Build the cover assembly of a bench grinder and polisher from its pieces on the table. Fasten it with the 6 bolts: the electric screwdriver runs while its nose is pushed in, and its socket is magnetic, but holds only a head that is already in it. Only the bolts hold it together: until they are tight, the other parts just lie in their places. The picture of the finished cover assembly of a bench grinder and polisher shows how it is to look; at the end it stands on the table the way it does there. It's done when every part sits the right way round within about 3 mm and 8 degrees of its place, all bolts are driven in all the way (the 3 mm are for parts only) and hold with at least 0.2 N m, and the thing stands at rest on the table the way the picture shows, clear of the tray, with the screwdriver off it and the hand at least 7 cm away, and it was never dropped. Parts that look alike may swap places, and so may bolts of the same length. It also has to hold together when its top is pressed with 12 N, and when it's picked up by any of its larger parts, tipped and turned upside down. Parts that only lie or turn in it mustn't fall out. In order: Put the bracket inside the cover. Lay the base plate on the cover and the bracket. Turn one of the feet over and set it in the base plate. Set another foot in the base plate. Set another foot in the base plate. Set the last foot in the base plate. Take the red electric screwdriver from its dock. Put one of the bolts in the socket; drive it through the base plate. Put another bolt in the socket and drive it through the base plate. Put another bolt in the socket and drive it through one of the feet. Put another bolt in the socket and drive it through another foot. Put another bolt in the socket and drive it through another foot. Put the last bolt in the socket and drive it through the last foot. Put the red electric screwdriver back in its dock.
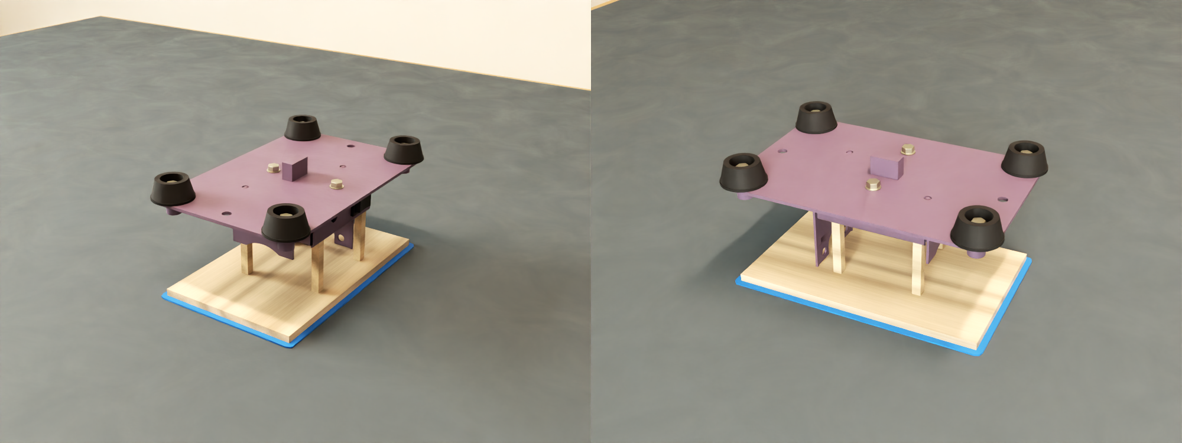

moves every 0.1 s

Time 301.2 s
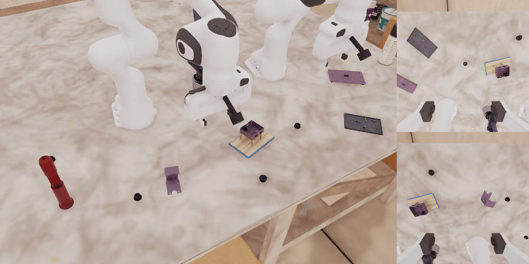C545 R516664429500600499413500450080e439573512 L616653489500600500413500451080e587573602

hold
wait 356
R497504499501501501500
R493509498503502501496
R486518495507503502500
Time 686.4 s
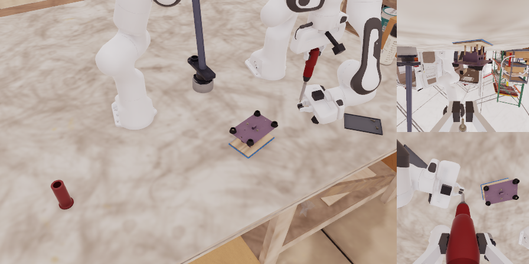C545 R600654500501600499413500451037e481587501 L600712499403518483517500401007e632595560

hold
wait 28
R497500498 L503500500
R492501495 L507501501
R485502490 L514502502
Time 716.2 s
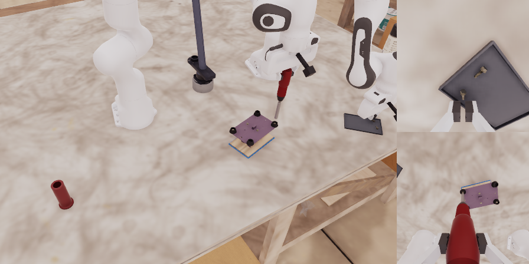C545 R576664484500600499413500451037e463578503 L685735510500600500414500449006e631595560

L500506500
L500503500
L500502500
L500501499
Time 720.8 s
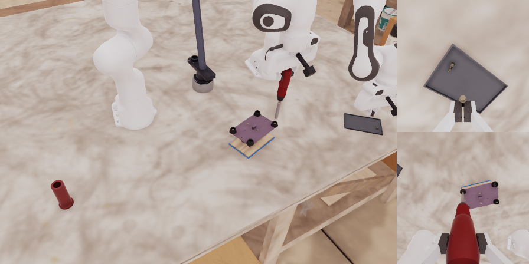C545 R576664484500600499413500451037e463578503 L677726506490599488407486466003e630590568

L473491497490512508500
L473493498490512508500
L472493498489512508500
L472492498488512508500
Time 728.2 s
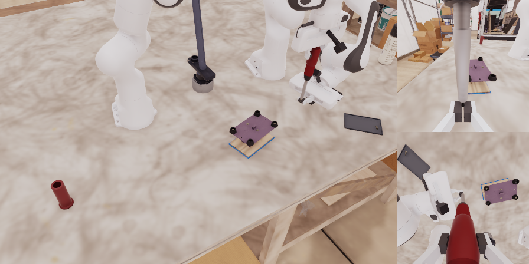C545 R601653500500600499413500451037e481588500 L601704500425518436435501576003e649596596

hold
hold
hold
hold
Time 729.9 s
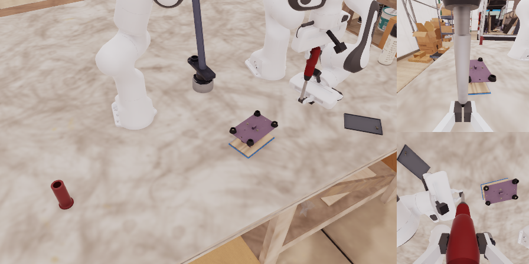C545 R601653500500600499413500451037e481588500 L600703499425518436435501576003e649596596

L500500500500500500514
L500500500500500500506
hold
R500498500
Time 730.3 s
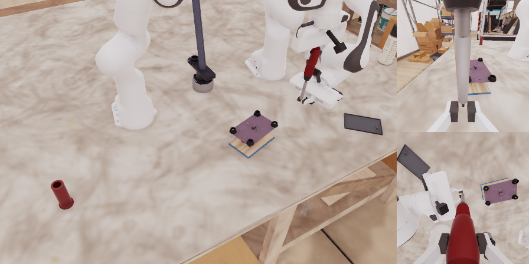C545 R601653500500600499413500451037e481588500 L600703499425518436435501576007e649596596

hold
hold
hold
R500497500
R500495500
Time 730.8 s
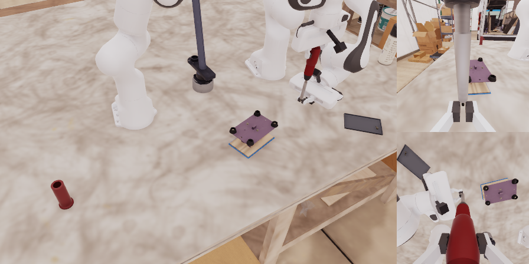C545 R601653500500600499413500451037e481588501 L600703499425518436435501576007e649596596

R500491500
R500488500
R501486500
R500488500
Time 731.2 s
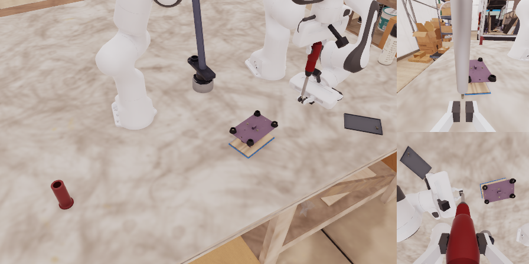C545 R601648500500600499413500451037e481588501 L600703499425518436435501576007e649596596

R500491500
R500494500
R500497500
hold
R500499500
hold
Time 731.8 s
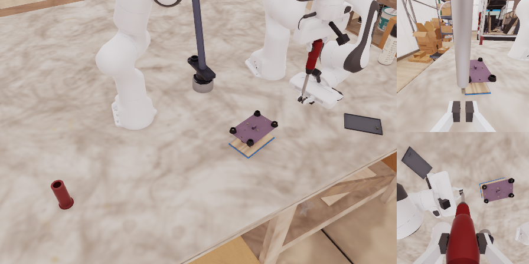C545 R601646500500600499413500451037e481587501 L600703499425518436435501576007e649596596

Le485488486
hold
L501500500
hold
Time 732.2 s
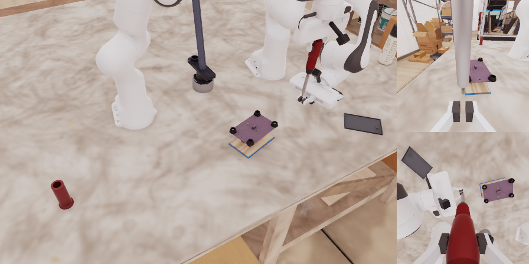C545 R601646500500600499413500451037e481588501 L600703500425518436435501576007e645593593

L500500500
hold
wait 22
R497500497 L502501502
R492501494 L505501504
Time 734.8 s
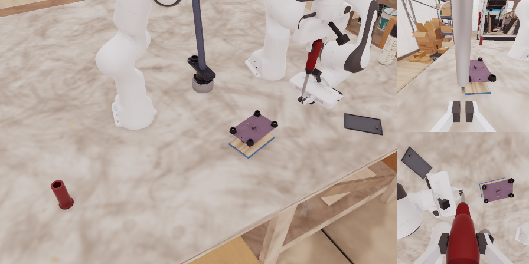C545 R600646499500600499413500451037e480587501 L601704500425518436436501576007e645593593

R484502487 L511502508
R476504482 L516502510502500500500
R469506475 L522504508506499498500
R465507472 L527506504510498495506
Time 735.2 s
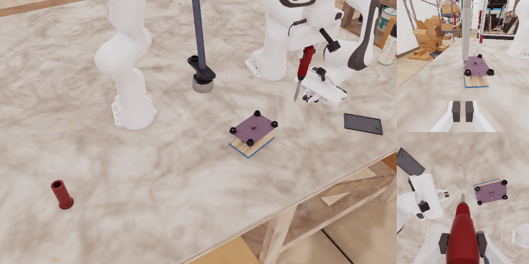C545 R590649491501600499413500450037e472582501 L607705503425521437435498576007e643591595

R463508471 L530508501513497494500
R462509472 L530508498515497493504
R462509472 L530508497516496493500
R462509472500500500500 L530509497516496492500
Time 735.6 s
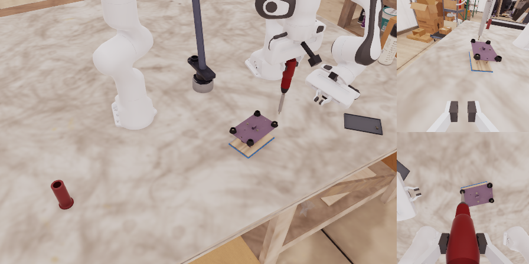C545 R574653479501600499413500450037e459577504 L621708503431541440431488571011e635586591

R463510471 L531510497515496492500
R463510470 L530510497515496492500
R462509471 L530509497515495492500
R463509471 L530508497515494491500
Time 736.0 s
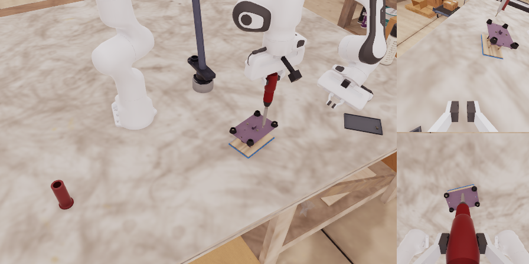C545 R558658466501600500413501450037e450574507 L634712503440561448425480563011e632585587

R472510478 L530509498515494491500
R483511487 L530509497514494491500
R493508495 L531509497514494491500
R498505498 L531509497514494490500
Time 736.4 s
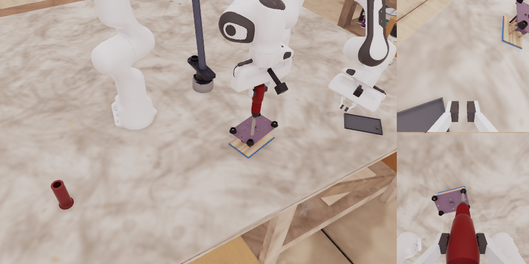C545 R549663459501600500413500450037e447574508 L648716502453578458417477550011e632585583

R500502500 L531509497514493490500
L529509497513493490500
L530509497513493490500
L531509497513492490500
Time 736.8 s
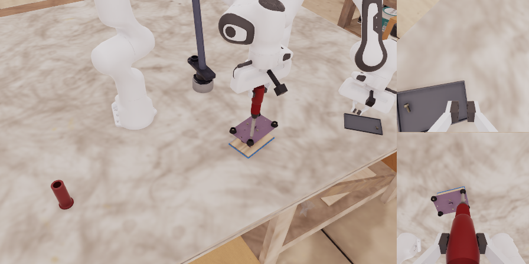C545 R549664459501600499413500450037e447574508 L661720501468590471409480537011e632587577

L531508498512492489500
L530508498512492488500
L530508498512492489500
L530508499511493489500
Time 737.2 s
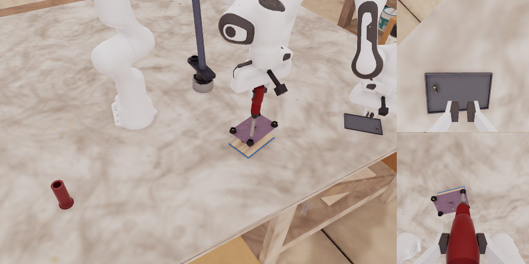C545 R549664459501600499413500450037e447574508 L673723500483597484404487523011e632590569

L527506499510493490500
L521505499509494491500
L515504499507496493500
L510504500504498496500
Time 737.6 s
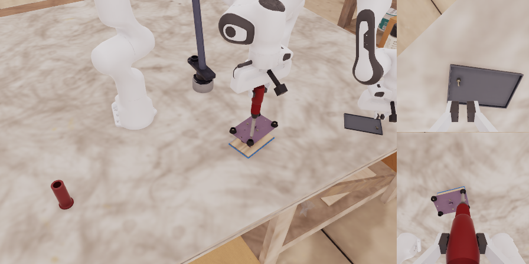C545 R549664459501600499413500450037e447574508 L685725500498600498401499512011e631593562

L505503500502499498500
hold
hold
L499500500
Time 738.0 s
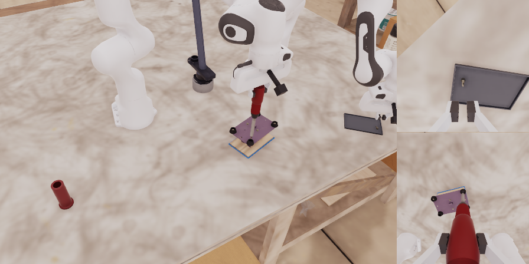C545 R549664459501600499413500450037e447574508 L686726500500600500401500511011e631594561

hold
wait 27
R500500500
R500501500
R500503500
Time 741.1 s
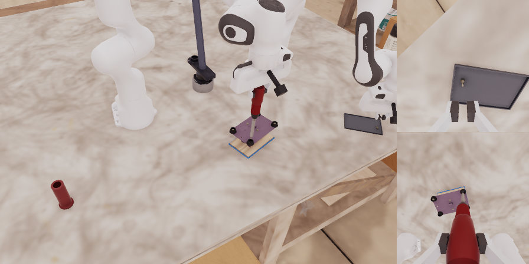C545 R550664459501600499413500450037e447574508 L686726500500600500401500511011e630594561

R500505499
R499507499
R499508500
R500506500
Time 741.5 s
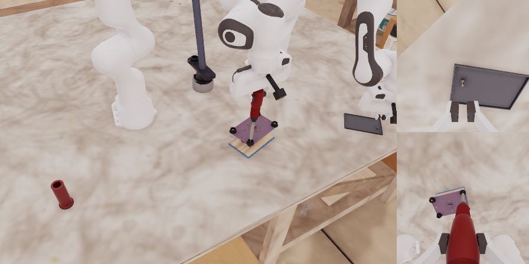C545 R549668459500600500413500450037e448574507 L686726500500600500401500511011e630594561

R500504500
R500503500
R500503500
R500502500
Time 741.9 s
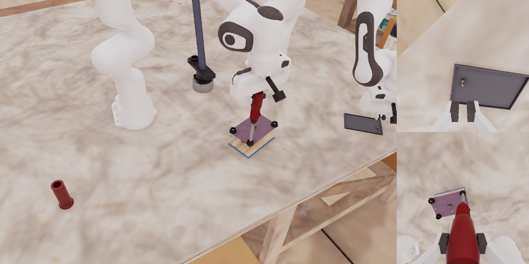C545 R549669459501600499413500450037e449574507 L686726500500600500401500511011e630594561

R500501499
hold
hold
R500499500
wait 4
R500498501
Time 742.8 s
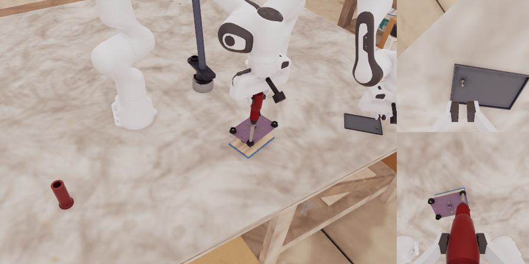C545 R549670458501600499413500450037e449574506 L686726500500600500401500511011e631594561

R499498501
hold
hold
R500500500
hold
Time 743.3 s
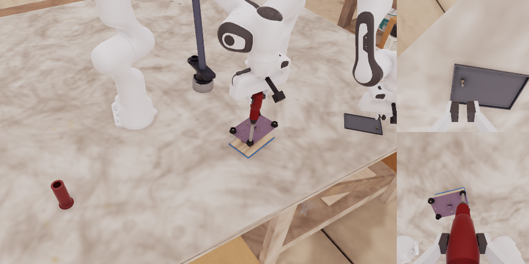C545 R549670459501600499413500450037e449574507 L686726500500600500401500511011e631594561

hold
hold
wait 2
R500501500
R500504500
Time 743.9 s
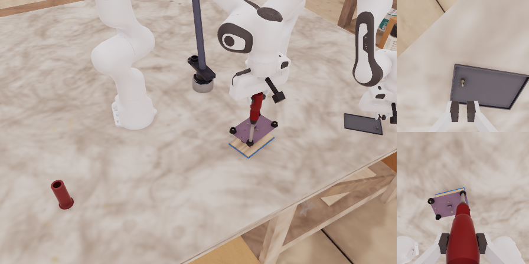C545 R549671459501600499413500450037e449574507 L686726500500600500401500511011e630594561

R500506500
R500507500
hold
hold
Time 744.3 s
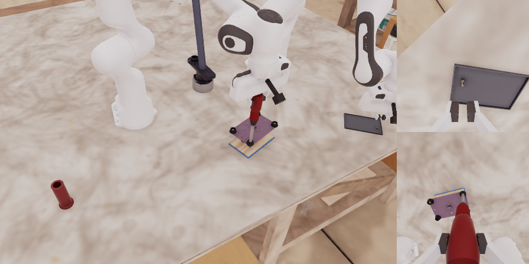C545 R549671459500600499413500450037e450574506 L686726500500600500401500511011e630594561

hold
R499505501
hold
hold
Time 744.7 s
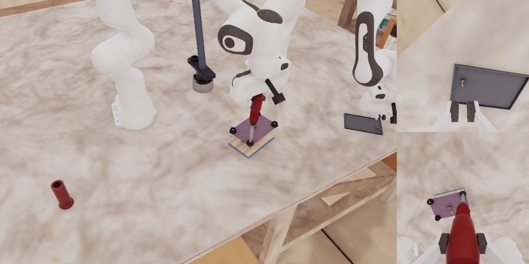C545 R549672459500600499413500450037e450574506 L686726500500600500401500511011e630594561

hold
R499505500
hold
hold
